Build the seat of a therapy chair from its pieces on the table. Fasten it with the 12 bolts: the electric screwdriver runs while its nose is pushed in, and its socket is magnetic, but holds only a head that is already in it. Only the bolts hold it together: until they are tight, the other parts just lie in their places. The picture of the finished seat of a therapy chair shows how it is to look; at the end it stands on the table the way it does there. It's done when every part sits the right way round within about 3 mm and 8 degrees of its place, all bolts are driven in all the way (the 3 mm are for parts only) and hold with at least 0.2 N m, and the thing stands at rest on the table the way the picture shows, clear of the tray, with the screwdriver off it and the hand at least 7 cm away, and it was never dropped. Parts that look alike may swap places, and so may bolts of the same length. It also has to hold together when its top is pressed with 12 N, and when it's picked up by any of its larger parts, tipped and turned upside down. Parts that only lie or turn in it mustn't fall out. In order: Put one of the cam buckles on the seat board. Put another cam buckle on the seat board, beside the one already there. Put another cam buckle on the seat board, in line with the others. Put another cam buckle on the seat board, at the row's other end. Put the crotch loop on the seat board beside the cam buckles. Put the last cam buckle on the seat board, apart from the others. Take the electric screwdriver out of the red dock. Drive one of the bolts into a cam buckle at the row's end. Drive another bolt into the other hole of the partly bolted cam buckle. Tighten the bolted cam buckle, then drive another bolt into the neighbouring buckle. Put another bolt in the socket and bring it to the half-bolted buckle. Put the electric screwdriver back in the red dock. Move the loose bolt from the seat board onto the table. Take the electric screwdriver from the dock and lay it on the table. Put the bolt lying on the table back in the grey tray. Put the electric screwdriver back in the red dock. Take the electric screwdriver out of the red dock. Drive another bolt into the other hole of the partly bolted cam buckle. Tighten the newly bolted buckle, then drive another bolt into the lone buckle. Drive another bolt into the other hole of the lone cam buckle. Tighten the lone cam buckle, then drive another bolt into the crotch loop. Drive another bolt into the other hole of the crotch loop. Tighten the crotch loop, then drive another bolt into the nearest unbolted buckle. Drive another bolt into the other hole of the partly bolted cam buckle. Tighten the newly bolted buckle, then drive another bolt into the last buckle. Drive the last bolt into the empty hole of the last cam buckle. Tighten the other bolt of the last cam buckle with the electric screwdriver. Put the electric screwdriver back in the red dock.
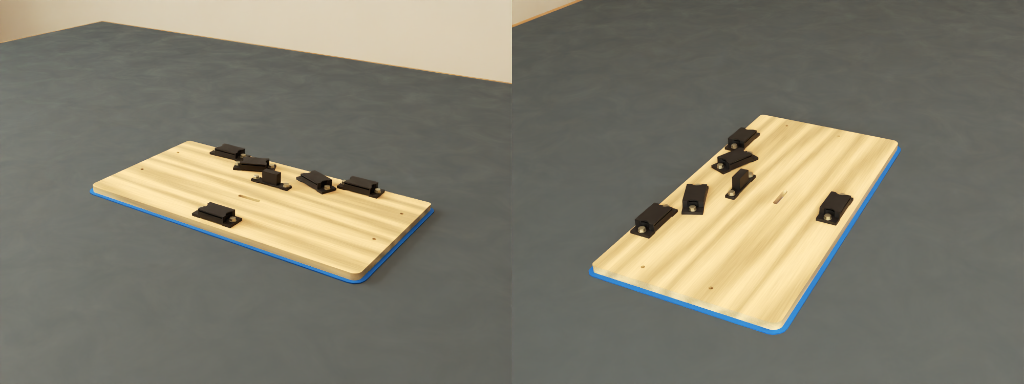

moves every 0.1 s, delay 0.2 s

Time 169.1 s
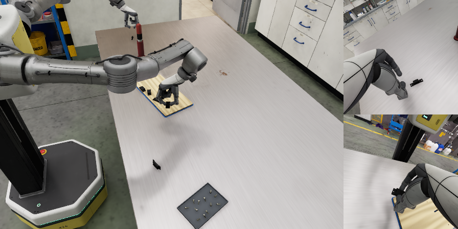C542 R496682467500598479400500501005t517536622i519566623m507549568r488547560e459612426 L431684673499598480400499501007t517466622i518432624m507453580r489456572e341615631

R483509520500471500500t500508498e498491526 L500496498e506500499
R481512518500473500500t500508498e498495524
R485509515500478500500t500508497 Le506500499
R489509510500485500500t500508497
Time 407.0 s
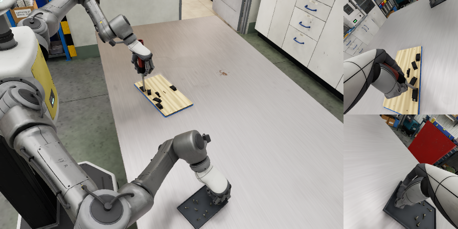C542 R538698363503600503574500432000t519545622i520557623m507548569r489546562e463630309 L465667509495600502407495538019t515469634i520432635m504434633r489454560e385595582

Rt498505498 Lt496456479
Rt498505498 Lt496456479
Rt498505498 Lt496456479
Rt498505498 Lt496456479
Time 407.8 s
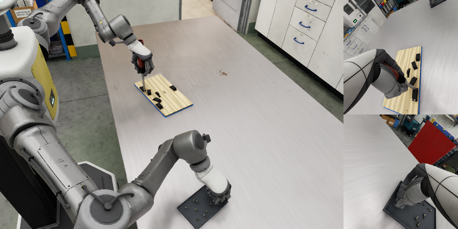C542 R538698363503600503574500432000t519545622i520557623m507548569r489546562e463631309 L465667509495600502407495538019t515468634i520432635m504434633r489454560e385595582

Rt498505498 L499477499t496456479
Rt498505498 L502484498t496456479
Rt498505498 L504494499t496456479
Rt498505498 L503498500t496456479
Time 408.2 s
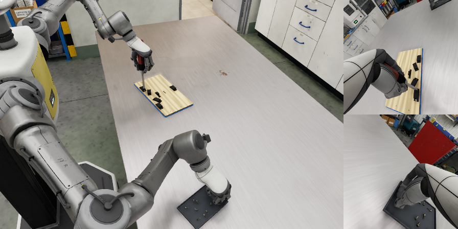C542 R538698363503600503574500432000t519545622i520557623m507548569r489546562e463630309 L465661509496600501408495538019t515469634i520432635m504434633r489454560e384591581

Rt498505499 Lt496456479
Rt498505499 Lt496456479
Rt498505498 Lt496456479
Rt498505498 Lt496456479
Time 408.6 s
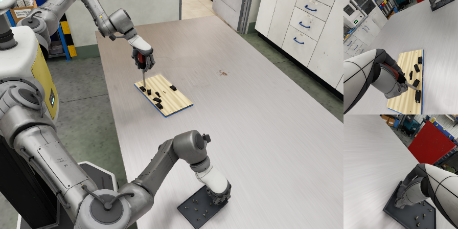C542 R538698363503600503574500432000t519545622i520557623m507548569r489546562e463630309 L466661509495600501408495538019t515469634i520432635m504434633r489454560e385591581

Rt498505498 Lt496456479
Rt498505498 Lt496456479
Rt498505498 Lt496456479
Rt498505498 Lt496456479
Rt498505498 Lt496456479
Rt498505498 Lt496456479
Rt498505498 Lt496456479
Rt498505498 Lt496456478m501516492
Rt498505498 Lt496456478
Rt498505498 Lt496456479
Rt498505498 Lt496456479
Rt498505498 Lt496456479
Rt498505498 Lt496456479
Rt498505498 Lt496456479
Rt498505498 Lt496456479
Rt498505498 Lt496456479
Rt498505498 Lt496456479
Rt498505498 Lt496456479
Rt498505498 Lt496456479
Rt498505498 Lt496456479
Rt498505498 Lt496456479
Rt498505498 Lt496456479
Rt498505498 Lt496456479
Rt498505498 Lt496456479
Rt498505498 Lt496456479
Rt498505498 Lt496456479
Rt498505498 Lt496456479
Rt498505498 Lt496456479
Rt498505498 Lt496456479
Rt498505498 Lt496456479
Rt498505498 Lt496456479
Rt498505498 Lt496456479
Rt498505498 Lt496456479
Rt498505498 Lt496456479
Rt498505498 Lt496456479
Rt498505498 Lt496456478
Rt498505498 Lt496456478
Rt498505498 Lt496456479
Rt498505498 Lt496456479
Rt498505498 Lt496456479
Rt498505498 Lt496456478
Rt498505498 Lt496456478
Rt498505498 Lt496456479
Rt498505498 Lt496456479
Rt498505498 Lt496456479
Rt498505498 Lt496456478
Rt498505498 Lt496456478
Rt498505498 Lt496456479
Rt498505498 Lt496456479
R499500500t498505498 Lt496456479
R498497500t498505498 Lt496456478
R498491501500498500500t498505498 Lt496456478
R499485504500492500500t498505498 Lt496456479
R498482508500486500500t498505498 Lt496456479
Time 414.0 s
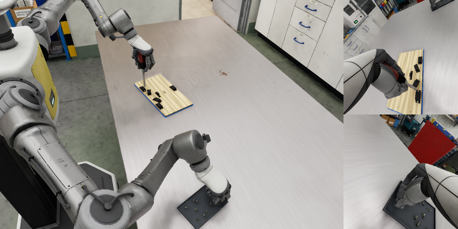C542 R538696363503600503574500433000t519545622i520557623m507548569r489546562e463630309 L466661509495600501408495538019t515469633i520432635m504434633r489454560e385591581

R498482512501478500500t498505498 Lt496456479
R498485515501473500500t498505498 Lt496456478
R498487516500471500500t498505498 Lt496456478
R498488517500470500500t498505498 Lt496456478
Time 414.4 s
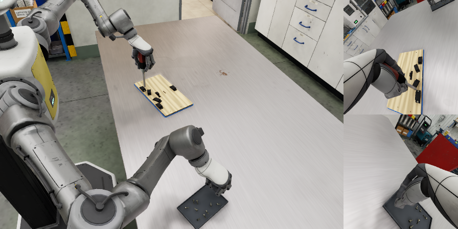C542 R537689368501600504591501459000t519545622i520557623m507548569r489546562e460624305 L466661509495600501408495538019t515469633i520432635m504434633r489454560e385591581

R498488518501469500500t498505498 Lt496456479
R498489518501469500500t498505498e496485496 Lt496456479
R497490518501470500500t498505498 Lt496456478
R497491517501470500500t498505498 Lt496456478
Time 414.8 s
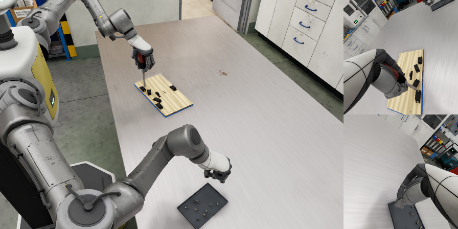C542 R537685375499600503600501503000t519545622i520557623m507548569r489546562e458618303 L466661509495600501408495538019t515469634i520432635m504434633r489454560e385590581

R496493517501470500500t498505498 Lt496456478
R496492518501470500500t498505498 Lt496456479
R495493518501470500500t498505498 Lt496456479
R495494518501470500500t498505498 Lt496456478
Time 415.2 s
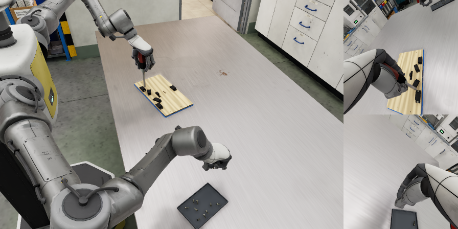C542 R535682383497600503588501547000t519545622i520557623m507548569r489546562e458613303 L466661509495600501408495538019t515469633i520432635m504434633r489454560e385590581

R496494518501469500500t498505498 Lt496456478
R496495518501469500500t498504498 Lt496456478
R495497519501470501500t498504498 Lt496456479
R495498520500470501500t498504498 Lt496456479
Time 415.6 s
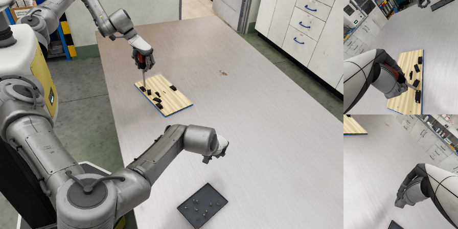C542 R534680390497600502558500581000t519546622i520557623m507548569r489546562e463609306 L466661509495600502408495538019t515469633i520432635m504434633r489454560e385590581

R494499520500469500500t498505498 Lt496456478
R494499519500470500500t498505498 L500497500t496456478
R493500518500470501500t498505498 L502494498499500500500t496456478
R493501518500469501500t498504498 L508491493498499501500t496456478
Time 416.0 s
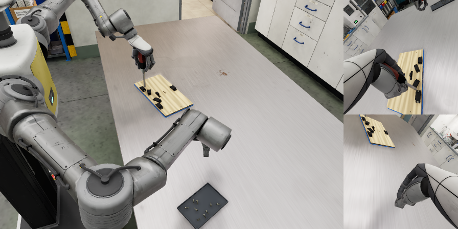C542 R532680399497600500517500599000t519546622i520557623m507548569r489546562e470613314 L466661509495600501408495538019t515469633i520432635m504434633r489454560e385590581

R493503519500469501500t498504498 L518488486496497503500t496456479
R493504518500470499500t498504498 L528484480495495505500t496456478
R492505517502471497500t498504498 L534482476494494506500t496456478
R491505515504472494500t498504498 L536482473493494506500t496456478
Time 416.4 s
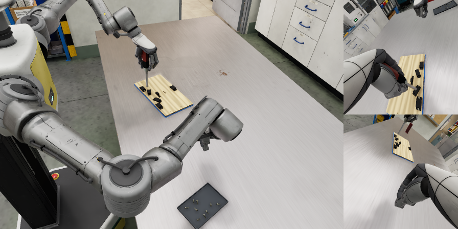C542 R530681407497600499471500596000t519546622i520557623m507548569r489546562e478619325 L474656503491599496406493534019t515469633i520432635m504434633r489454560e394588578

R491505514506473490500t498504498e507509513 L537484471493493506500t496456478
R491506512509475488500t498505498 L537486470492493506500t496456478e541498474
R491506511512477487500t498505498 L537489469492493505500t496456478
R492507510514478487500t498505498 L538491470492493505500t496456478
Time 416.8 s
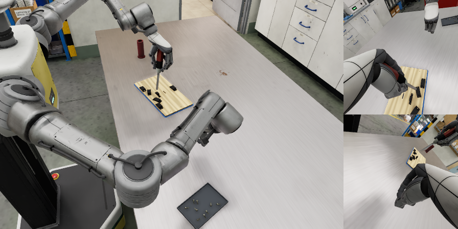C542 R527684413510599510435499576000t519546622i520557623m507548569r489546562e481624330 L490650490481597483405486526019t515469633i520432635m504434633r489454560e412586568

R492508509516479487500t498504498 L537494470491492505500t496456478
R491510510518483487500t498504498e492518492 L537497470490492505500t496456479
R490511510521488486500t498504498 L537500469490492505500t496456479e534512471
R490512510522493487500t498504498 L537503469490492504500t496456479
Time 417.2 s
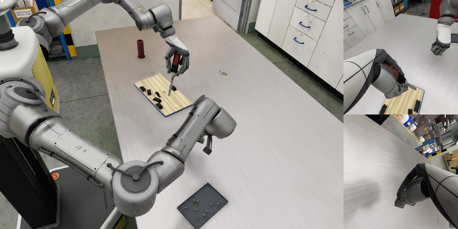C542 R524688419522590538415499552000t519546622i520557623m507548569r489546562e478631327 L507648476475591468404480518019t515468633i520432635m504434633r489454560e428589557

R490513509520497489500t498504498 L536505469490492504500t496456478
R491514507516500491500t498504498 L534510471490492504500t496456478
R495512505510500495500t498504498 L532512473491493503500t496456479e524520469
R497510503504500498500t498504498 L525516475493494502500t496456479
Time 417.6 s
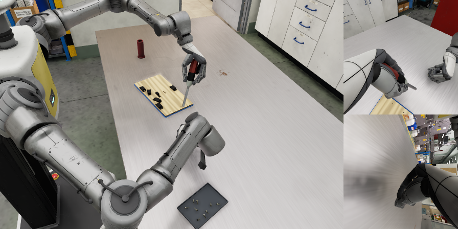C542 R521693424533570563412500547000t519546622i520556623m507548569r489546562e470640320 L523650461472582451404473511019t515468633i520432635m504434633r489454560e441596543

R499506501t498504498 L513519478496496500500t496456479
R498502500t498504498 L502521482498497499500t496456479
R498500501t498504498 L495520485t496456479
Rt498504498 L493518488t496456479
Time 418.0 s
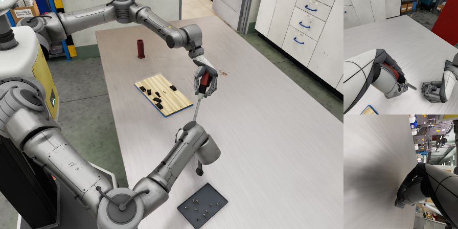C542 R521696424534567566412500547000t519546622i520556623m507548569r489546562e468644320 L531658450472578443404471507019t515468634i520433635m504434633r489454560e448602534

Rt498504498 L494511492t496456479
R499499500t498504498 L496505496t496456479
Rt498505498 Lt496456479
Rt498505498 Lt496456479
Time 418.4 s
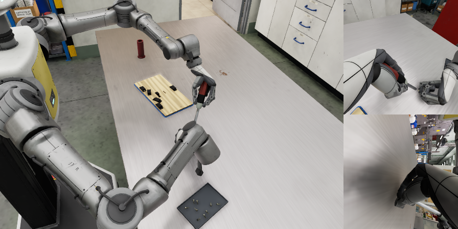C542 R521696425534567565412500547000t519546622i520556623m507548569r489546562e468644320 L529664446473578443404472507019t515468634i520433635m504434633r489454560e449605533

Rt498504498 Lt496456479
Rt498504498 Lt496456479
Rt498504498 Lt496456479
Rt498504498 Lt496456479
Rt498504498 Lt496456479
Rt498504498 Lt496456479
Rt498504498 Lt496456479
Rt498504498 Lt496456479
Rt498505498 Lt496456479
Rt498505498 Lt496456479
Rt498504498 Lt496456479
Rt498504498 Lt496456479
Rt498504498 Lt496456479
Rt498504498 Lt496456479
Rt498504498 Lt496456479
Rt498504498 Lt496456479
Rt498504499 Lt496456479
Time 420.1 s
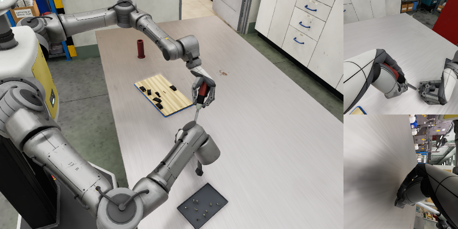C542 R521696424534567565412500547000t519545622i520556623m507548569r489546562e468644320 L529664446473578443404472507019t515468634i520433635m504434633r489454560e449605533

Rt498504499 Lt496456479
Rt498504498 Lt496456479
Rt498504498 Lt496456479
Rt498504498 Lt496456479
Rt498504499 Lt496456479
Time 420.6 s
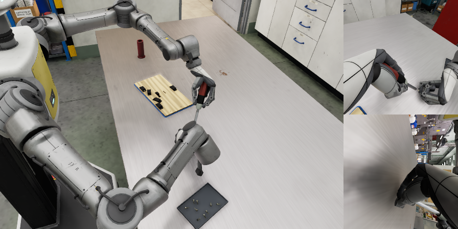C542 R521696424534567565412500547000t519546622i520556623m507548569r489546562e468644320 L529664446473578443404472507019t515468634i520433635m504434633r489454560e449605533

Rt498504499 Lt496456479
Rt498504498 Lt496456479
Rt498504498 L497502498t496456479
Rt498504498 L496508495t496456479e503504494
Rt498504499e501502503 L496511492t496456479
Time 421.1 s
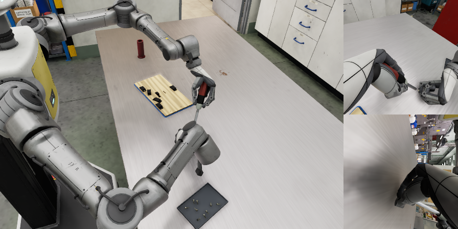C542 R521696424534567565412500547000t519546622i520557623m507548569r489546562e468644320 L529664446473578443404472506019t515468634i520433635m504434633r489454560e449606533

Rt498504499 L496510491t496456479
Rt498504498 L496508494t496456479
Rt498504498 L496508496t496456479
Rt498504498 L497503498t496456479
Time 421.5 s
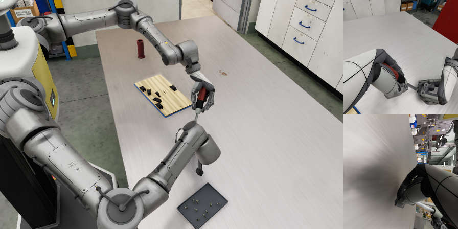C542 R521696424534567565412500547000t519546622i520557623m507548569r489546562e468644320 L527669443473578443404472507019t515468634i520433635m504434633r489454560e450607531

Rt498504498 L497502498t496456479
R498498500t498504499 L497502498t496456479
Rt498504499 L497502498t496456479
Rt498504498 L497503498t496456479
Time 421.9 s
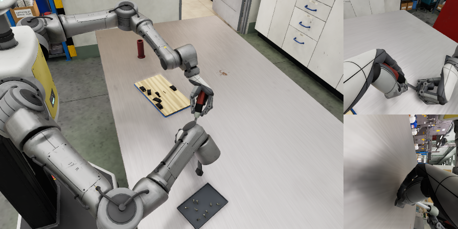C542 R521696424534567565412500547000t519546622i520557623m507548569r489546562e468644320 L527672441473578443404472507019t515468634i520433635m504434633r489454560e450608530

Rt498504498 L497503498t496456479
Rt500504498 L497503498t496456479
L497503497t496456479
L496503497t496456479
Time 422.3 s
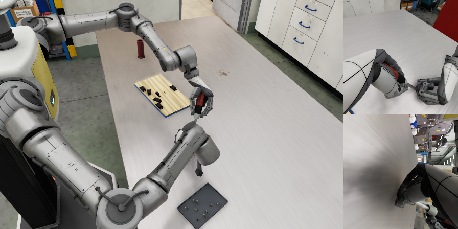C542 R521697424534568565412499547000t519546622i520557623m507548569r489546562e468644320 L527673441473578443404472506019t515469634i520433635m504434633r489454560e450609530

Ri500496498 L496503497t496456479
Rt500505498 L497502497t496456479
Lt496456479
L498500499t496456479
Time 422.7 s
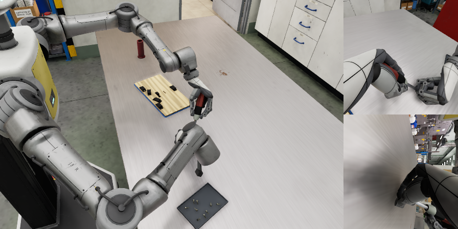C542 R521697424534568565412499547000t519546622i519557624m507548569r489546562e468644320 L526674440474578443404472506019t515469634i520433635m504434633r489454560e450609530

L498498500t496456479
Rt500504498i501495498 L498497500t496456479
L499497501t496456479
Rt500504498 L499497501t496456479
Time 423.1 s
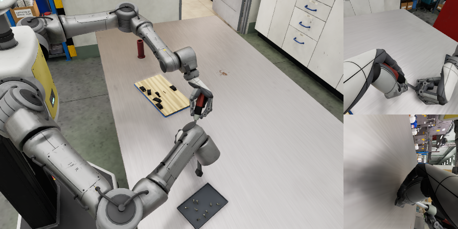C542 R521697424534568565412500547000t519547622i520557623m507548569r489546562e468644320 L526673440473578443404472506019t515469634i520433635m504434633r489454560e450609530

Rt500505498 L499496502t496456479
R499498501t500505498 L500494503t496456479
Rt500505498 L501491504t496456479
L502486508t496456479
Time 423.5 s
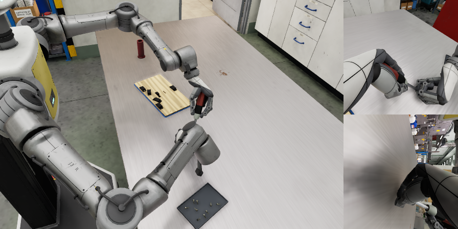C542 R521696424534567565412500547000t519547622i520556624m507548569r489546562e468644320 L527672441473578443404472507019t515469634i520433635m504434633r489454560e450608530

L504481513t496456479
Rt500503499i500497499m500500501 L505477517t496456479
Rm500499502r500499501 L506474519t496456479
Rm500499503r500499502 L505475517t496456479
